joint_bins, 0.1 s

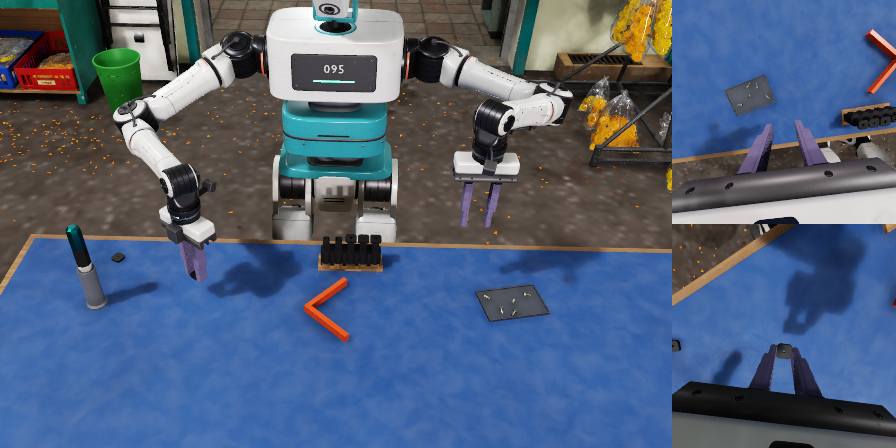R joints 64 50 -66 91 -107 94 -106, 500 -301 75, 1 0 -100, 60 80 1, 27. L joints 75 63 -61 107 -92 107 42, 432 330 202, 1 0 -100, 0 -100 0, 41. Torso joints 340. Base. Camera 1529 54 1082, -77 -2 -64, -4 100 1

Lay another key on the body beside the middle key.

133 125 131 136 132 137 150 0 128 128 128 128 128 128 128 81 128 128 128 128
